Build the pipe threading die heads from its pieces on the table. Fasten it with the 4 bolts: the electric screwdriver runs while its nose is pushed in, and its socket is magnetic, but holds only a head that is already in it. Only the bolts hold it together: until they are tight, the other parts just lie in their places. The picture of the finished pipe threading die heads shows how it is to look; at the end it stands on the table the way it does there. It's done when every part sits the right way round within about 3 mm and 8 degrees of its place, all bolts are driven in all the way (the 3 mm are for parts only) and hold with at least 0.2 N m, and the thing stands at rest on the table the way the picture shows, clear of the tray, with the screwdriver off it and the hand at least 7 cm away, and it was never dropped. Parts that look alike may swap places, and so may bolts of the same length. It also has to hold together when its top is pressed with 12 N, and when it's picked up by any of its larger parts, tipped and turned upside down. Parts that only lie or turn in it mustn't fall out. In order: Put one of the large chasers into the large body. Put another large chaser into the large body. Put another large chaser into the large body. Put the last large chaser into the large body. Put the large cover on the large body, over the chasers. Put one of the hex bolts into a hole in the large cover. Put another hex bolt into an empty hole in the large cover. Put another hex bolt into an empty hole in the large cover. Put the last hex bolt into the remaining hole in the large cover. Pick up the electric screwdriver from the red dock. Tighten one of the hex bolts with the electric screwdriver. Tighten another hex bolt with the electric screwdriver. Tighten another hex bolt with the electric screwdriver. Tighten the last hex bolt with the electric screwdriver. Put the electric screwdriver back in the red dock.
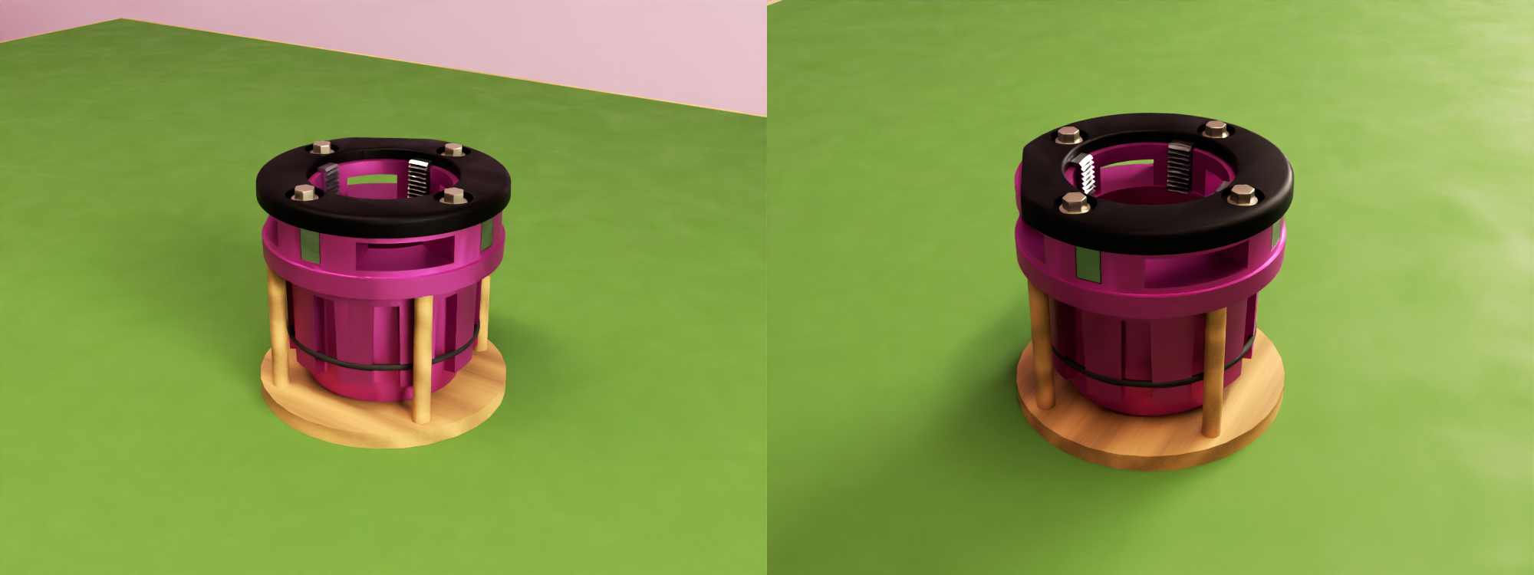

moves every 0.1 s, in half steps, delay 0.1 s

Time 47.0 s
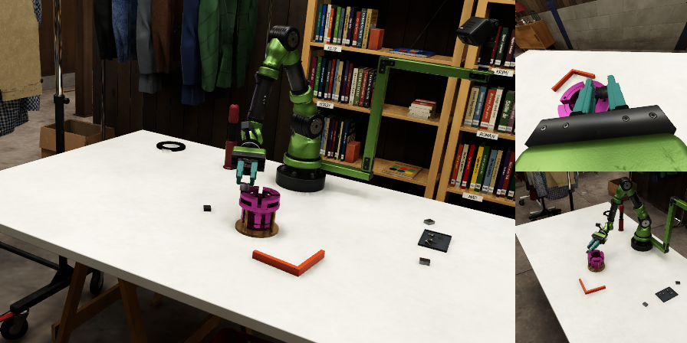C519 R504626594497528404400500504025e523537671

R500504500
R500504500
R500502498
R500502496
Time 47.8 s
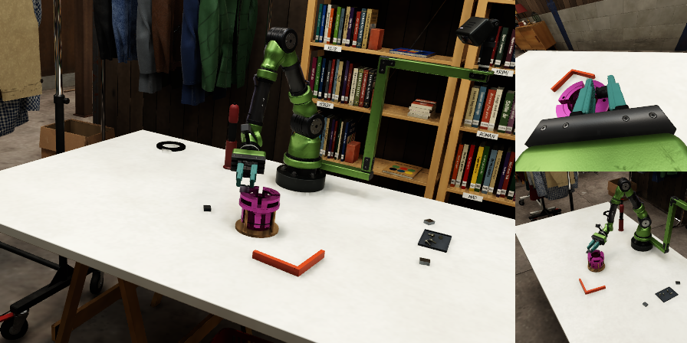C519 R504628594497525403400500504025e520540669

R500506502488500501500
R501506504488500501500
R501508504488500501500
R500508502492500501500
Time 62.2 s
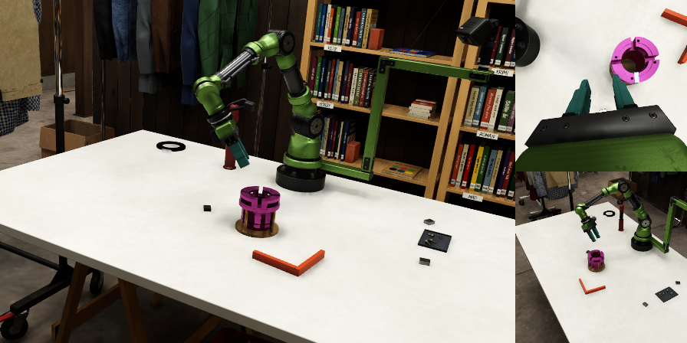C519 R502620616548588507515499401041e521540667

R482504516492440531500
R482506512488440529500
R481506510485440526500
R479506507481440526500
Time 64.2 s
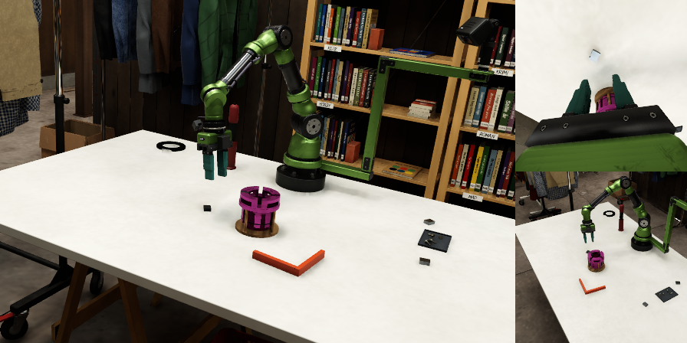C519 R482635619511599492560500580041e518538677

R480526500500442500500
R480526498500444500500
R480526500500448502500
R482526500500450502500
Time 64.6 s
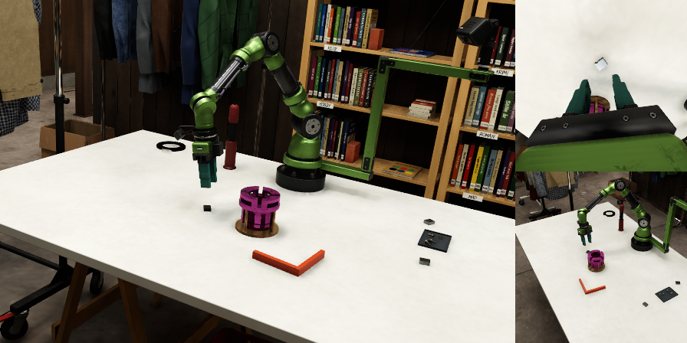C519 R477641619514599498516500599041e508545675

R484526498500454500500
R484526498500462500500
R488526499500470500500
R492522499498478500500
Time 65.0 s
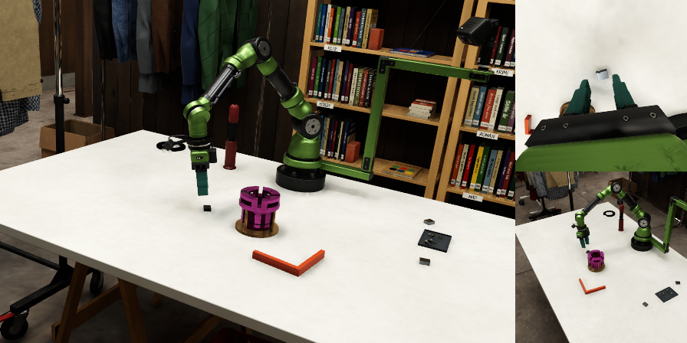C519 R474646619514599502489500599041e503549673

R494520499498486500500
R496514500500494500500
R500508500
R500504500
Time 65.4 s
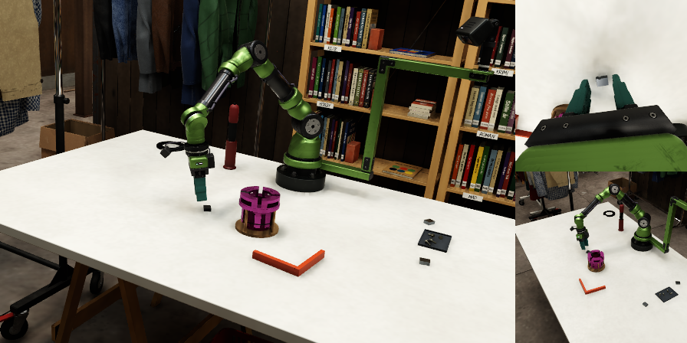C519 R473650618514599503480500598041e501551672

hold
hold
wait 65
R500506502500502500500
R500516502500504500500
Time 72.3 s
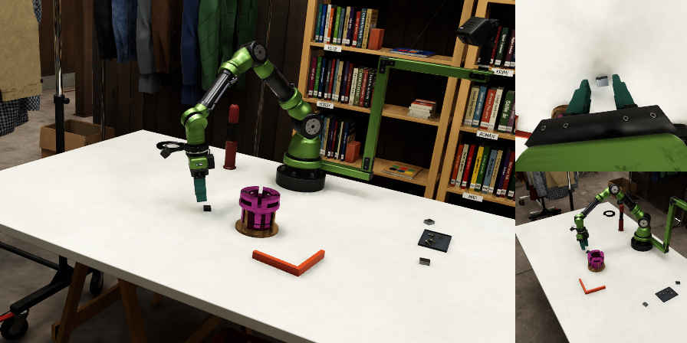C519 R473650619514599503480500598041e501552672

R500526502500506500500
R500534502
R500532502500502500500
R502524500
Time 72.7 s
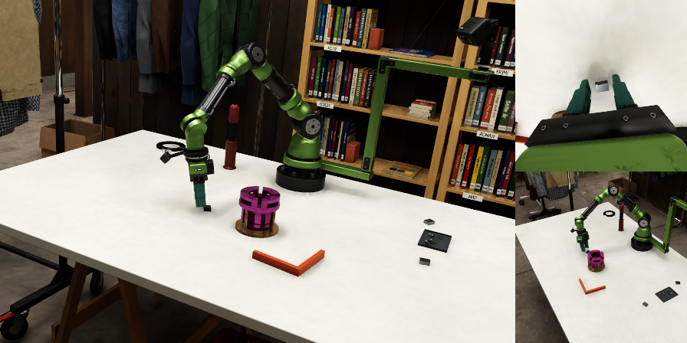C519 R473656619514599502483500599041e499554671

R502516498
R500508498
R498502500
R498502500
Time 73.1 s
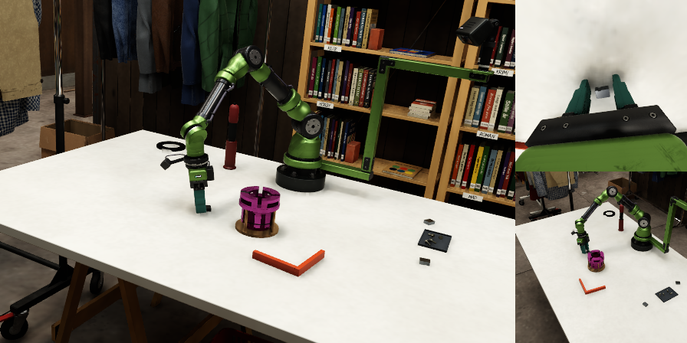C519 R473659619514599502483500599041e498555670

R498502500500502500460
hold
hold
hold
hold
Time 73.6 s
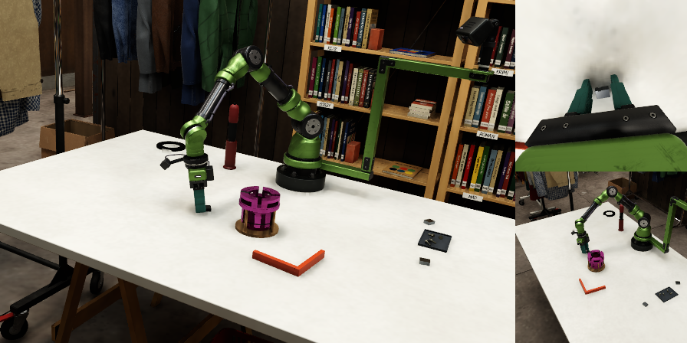C519 R473659619514599502484500599025e498555670

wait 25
R500500500
R500498500
R500492500
R502484500
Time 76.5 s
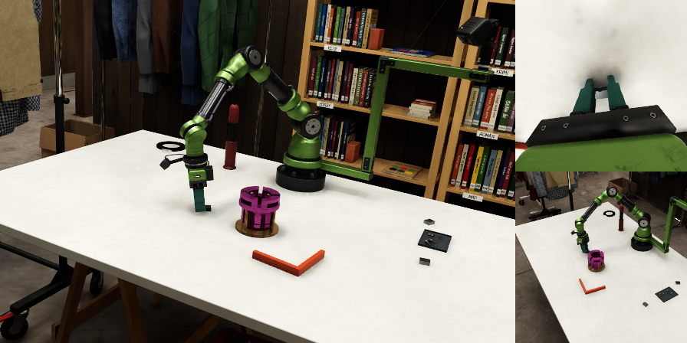C519 R473659619514599502484500599025e498555670

R502476500500500502500
R500470498500500504500
R501458490499500508500
R504448480499502512500
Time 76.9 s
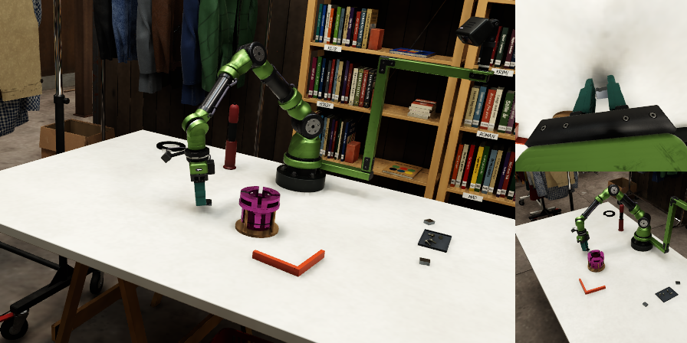C519 R473653619512599502484500599025e500552671

R507438473498502518500
R508430465497502526500
R511424457496504534500
R516420452495506540500
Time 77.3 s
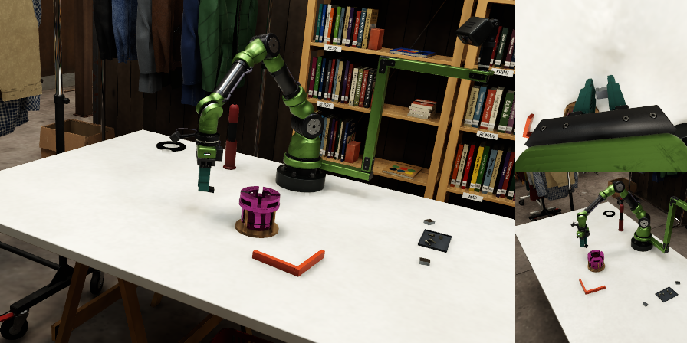C519 R475637611492600499487500599025e513542671

R526424451494506546500
R538428452494506550500
R547438462495508554500
R556448473497508556500
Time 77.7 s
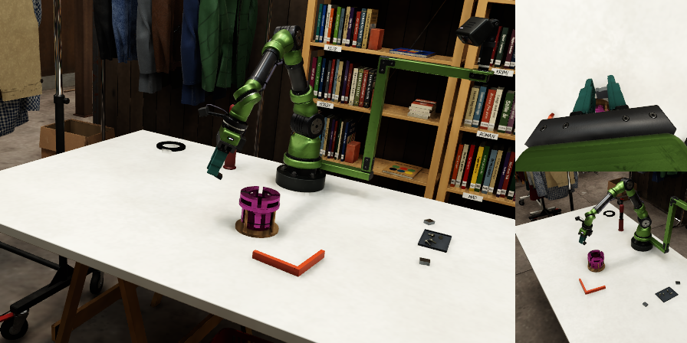C519 R482623601461592496491500600025e526537669

R564462484497508558500
R571474495497508560500
R574490507497508560500
R574504517497508556500
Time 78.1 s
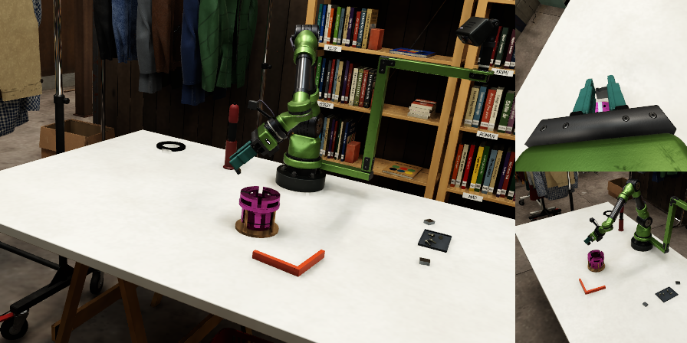C519 R499616600421562499498499600025e542535664

R568514523498508550500
R558522523499506540500
R544526522500504530500
R530526518501504522500e518530454
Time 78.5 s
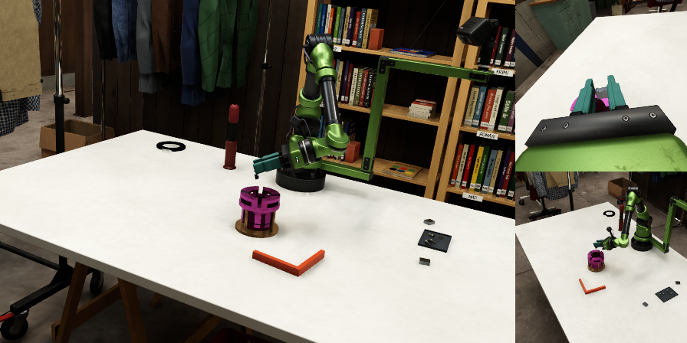C519 R511620604406534501502501600025e550541652

R519524512502502514500
R509518507501502506500
R504512502
R500508500
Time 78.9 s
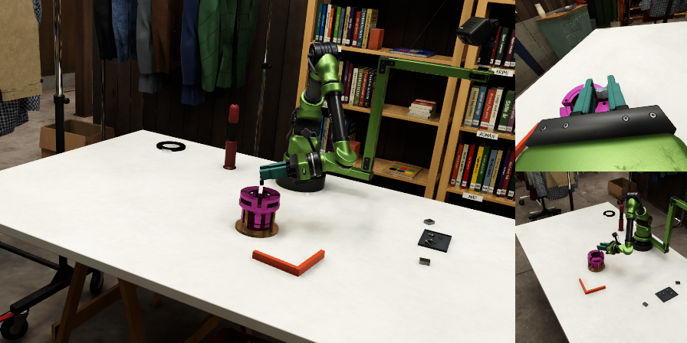C519 R514624606404528503503500600025e552545646

R500506498
R500502500
hold
hold
hold
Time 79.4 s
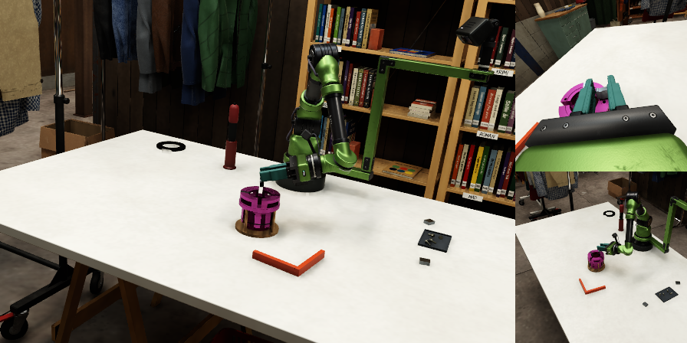C519 R514625606404528503503500600025e552545646

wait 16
R500502500
R500504498
R500506498
R500504500
R500504502
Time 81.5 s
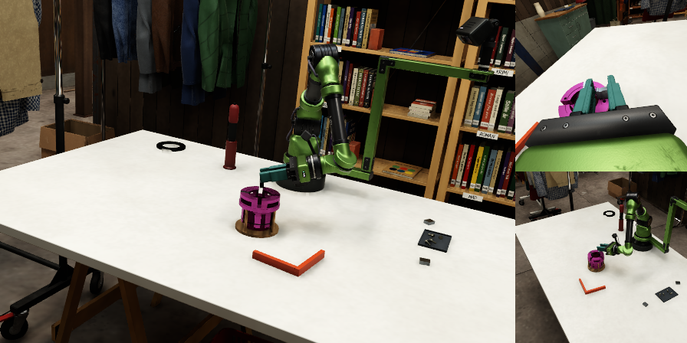C519 R514625606404528503503500600025e552546645

R498504500
R498504500
R498502500
R498502500500500502500
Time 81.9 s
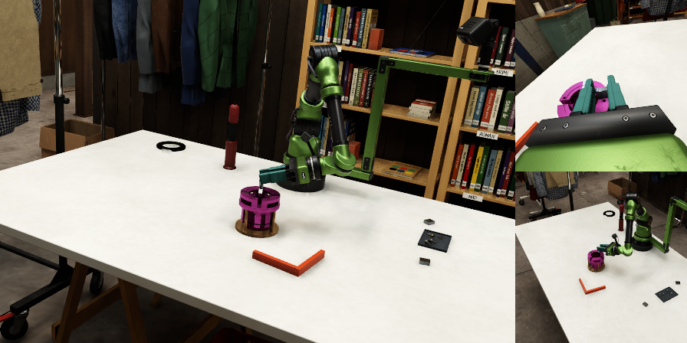C519 R514626606404528503503500600025e551546645

R498502500500500504500
R500504500499500506500
R500504500501500508500
R502504500501500510500
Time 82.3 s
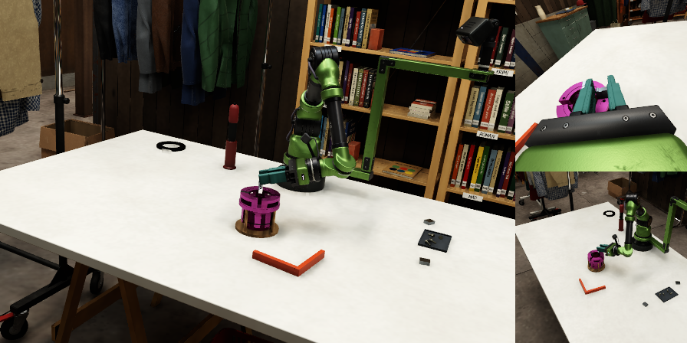C519 R514627606403526503503500600025e552547644

R502504500501500512500
R502508500501500512500
R502508500501500510500
R502508500501500508500
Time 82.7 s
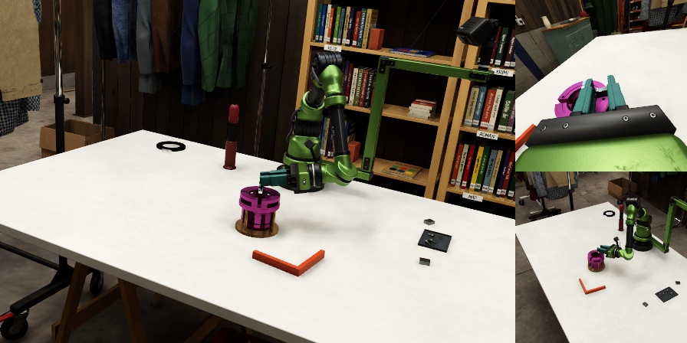C519 R514628606402518503503500600025e555551640

R502510500
R500508500
R500508500
R500508498
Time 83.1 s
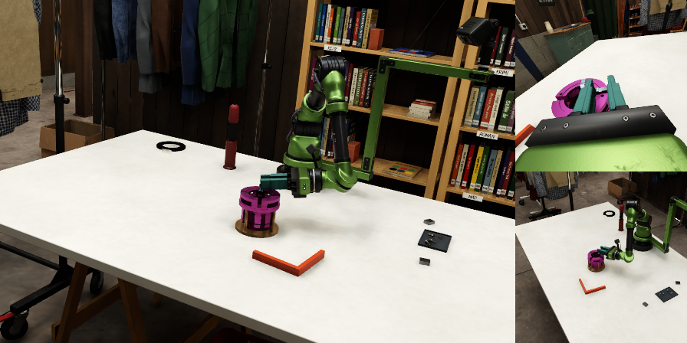C519 R515630606401514503503500600025e556553637

R500506498
R500504498
hold
hold
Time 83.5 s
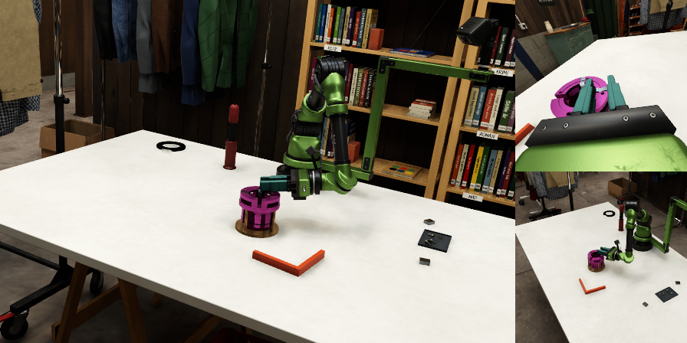C519 R515631606401514503503500600025e556554637

hold
hold
hold
R500500500500500500514
R500500500500500500506
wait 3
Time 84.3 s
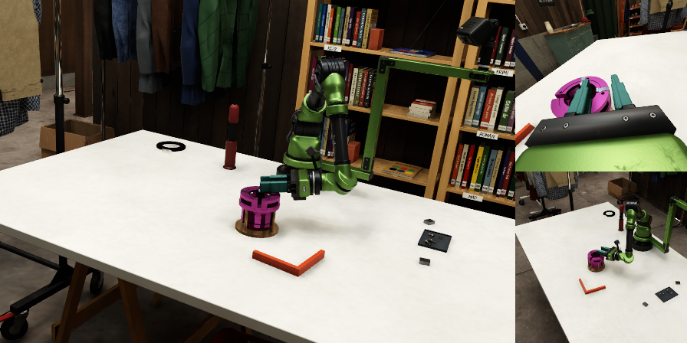C519 R515631606401514503503500600039e556554637

R500500496
R501500494
R499500494
R499500496
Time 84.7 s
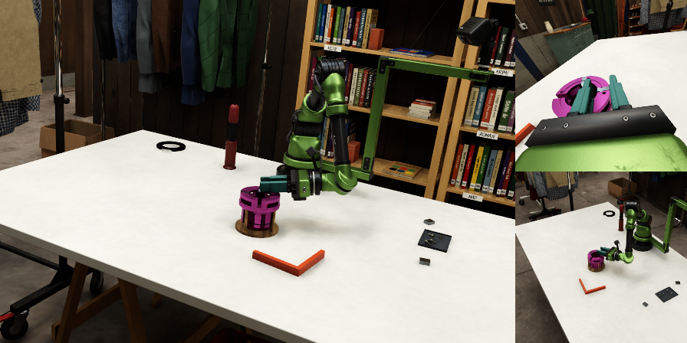C519 R515631605401514503503500600031e557555636

R500500498
R502498500
R501498504
R501494504
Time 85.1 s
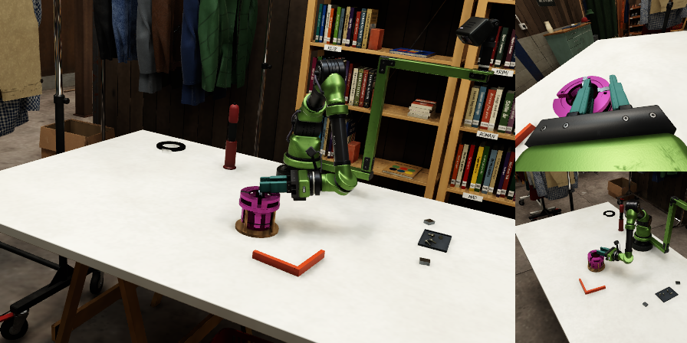C519 R515631605401514503503500600031e557554636

R500486504
R500484502
hold
R500498500
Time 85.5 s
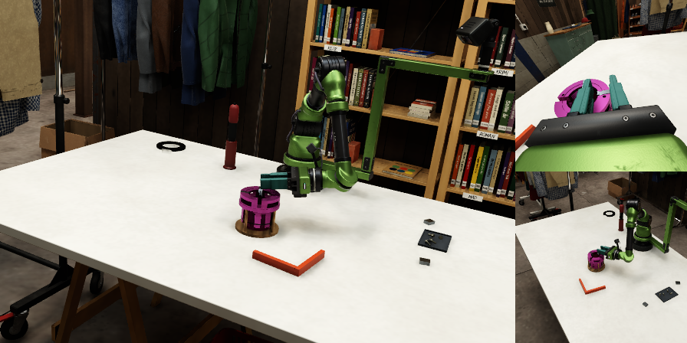C519 R515629605401514503503500600031e557552638

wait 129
R500498500
R500494500
R502490500500500498500
R506488503
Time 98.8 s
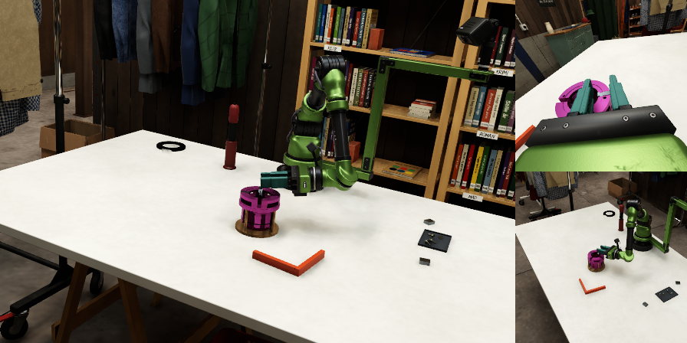C519 R515628605401514503503500600031e557551639

R518488504501504494510
R533486508499508490500
R549488514498512484500
R562492520497516477500e498482520
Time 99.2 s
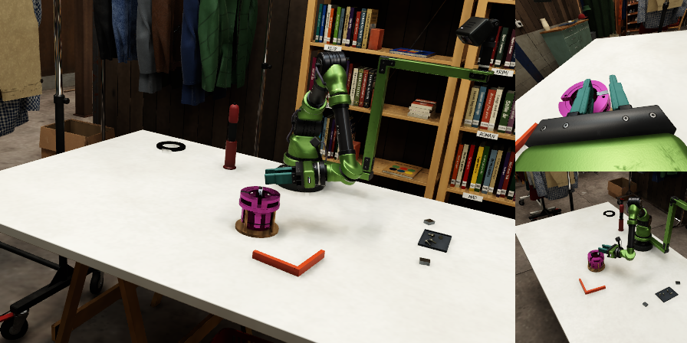C519 R519625606402519506506500600034e557549642

R578498524496518471500
R591504529494522467500
R601508533493524463500
R604512535491526463500
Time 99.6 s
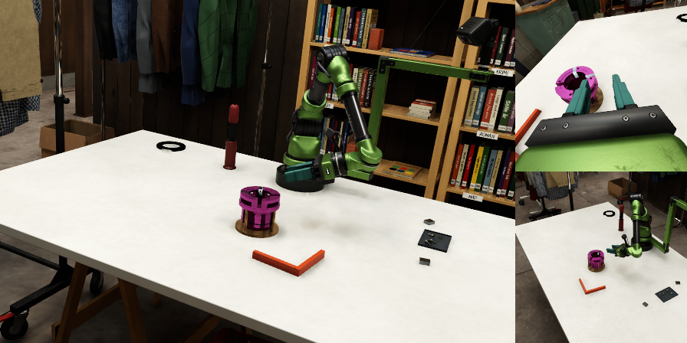C519 R538625612411542519522500598041e558545647

R607514533490526465500
R607516529488526464500
R606518525484526464500
R606518525482526466500
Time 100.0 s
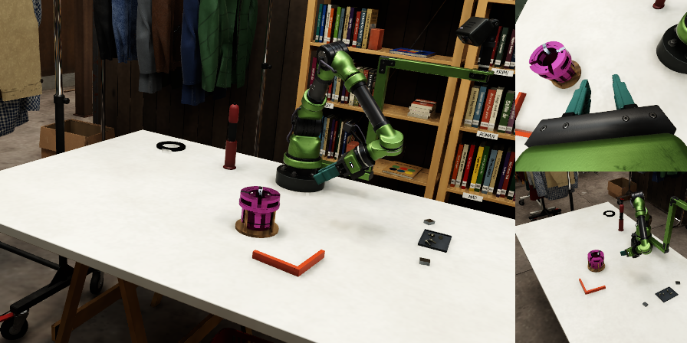C519 R559627619428563529537500593041e558544648

R608518525482524466500e494498501
R610522526480524465500
R610524526480526467500
R612524526478526469500
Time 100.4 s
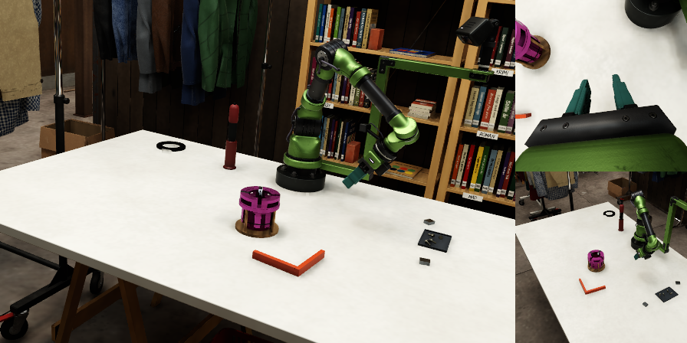C519 R582631624452583530554500584041e558543649

R612524524476526469500
R610524524475526471500
R610526522473524472500
R609528518473524472500
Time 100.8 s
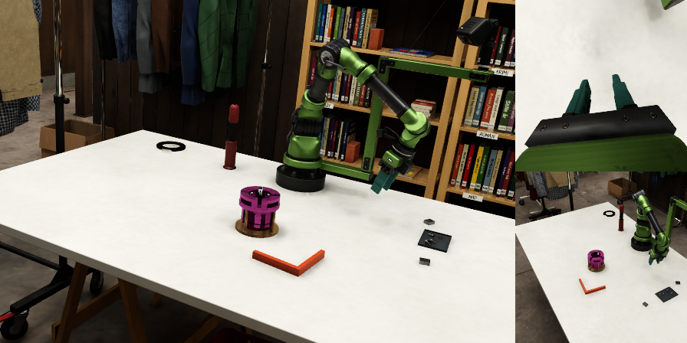C519 R609637630479596519570501571041e562543651

R605528515473524474500
R599530514473524476500
R589532513474522479500
R573532511478518483500
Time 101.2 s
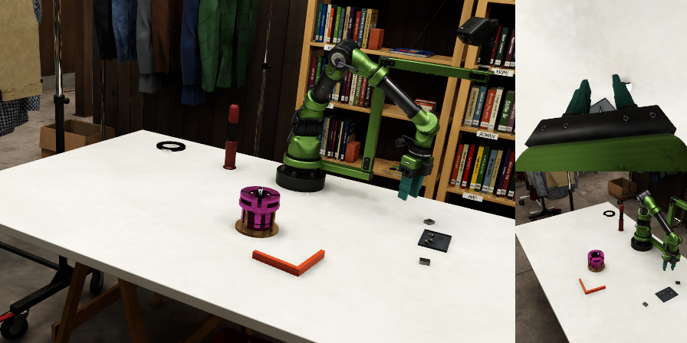C519 R631643634498600501581500558041e571544652

R558530507481512488500
R542526505487510490500
R526520503491506495500e521510497
R512514501
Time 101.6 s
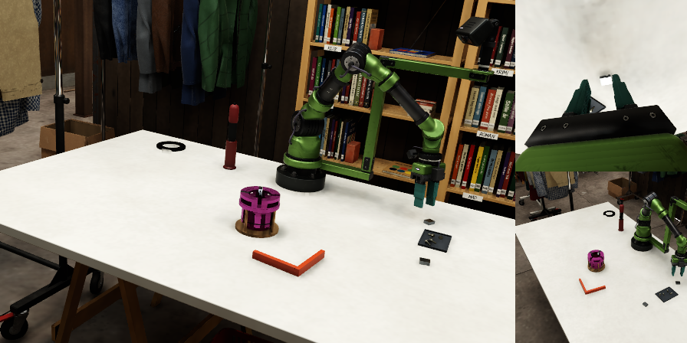C519 R642648635506599490586500551041e577545653

R504508500498500498500
hold
hold
hold
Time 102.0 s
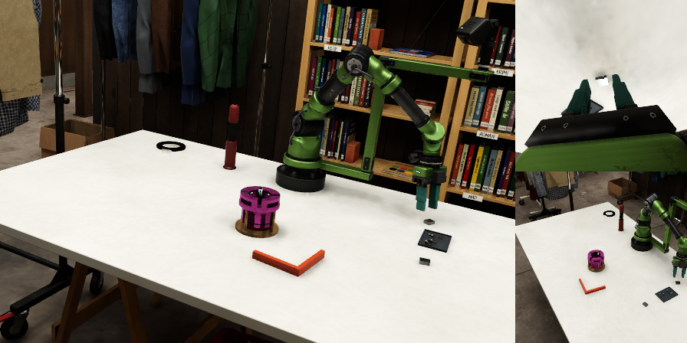C519 R643650636507599488587500550041e578546653

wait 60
R500504500
R500512500500496500500
R498522500500492500500
R498532498500490500500
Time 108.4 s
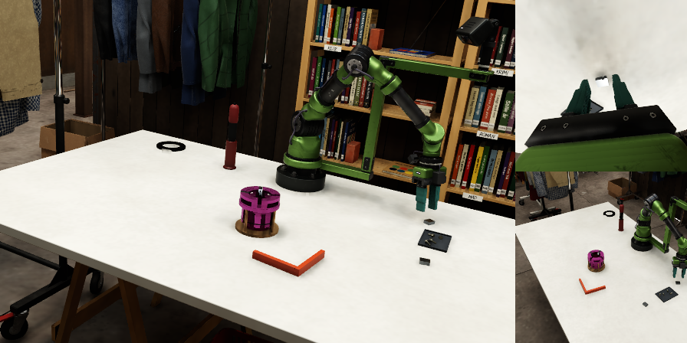C519 R643652635507599488586500552041e579547652

R498534498500492500500
R498530500
R498522500e504514484
R500512500
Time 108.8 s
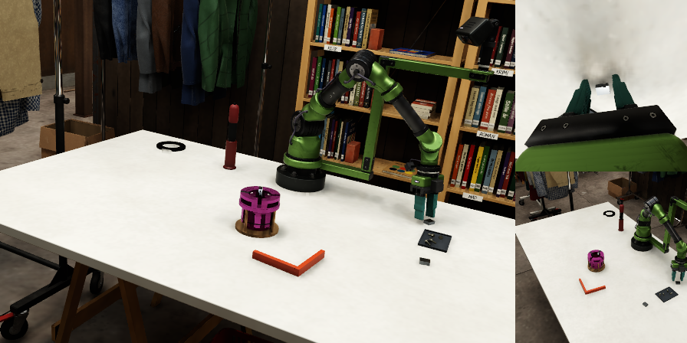C519 R643658635508599488583500555041e581550650

hold
R500502500
R500502500500500500460
hold
hold
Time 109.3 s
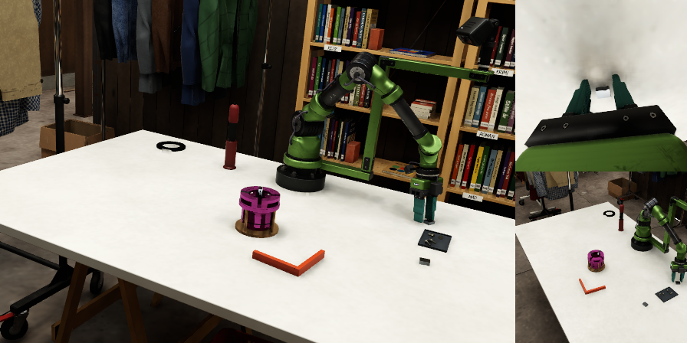C519 R643659635508599488583500555040e581551648

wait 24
R500500502
R500498502
R500492502
R500484500e490496497
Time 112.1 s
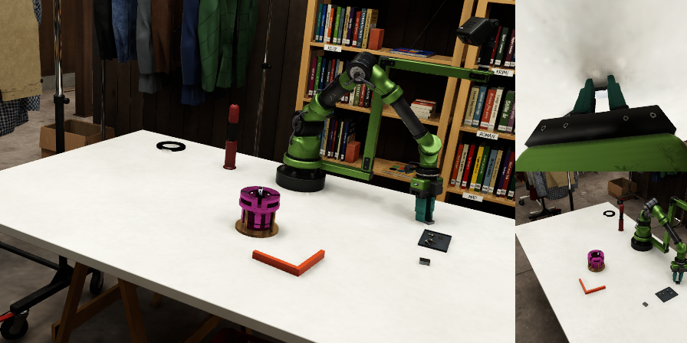C519 R643659635508599488583500555025e581551648

R498476498502500500500
R495470495502498502500
R483464494504496502500
R469460488507494505500
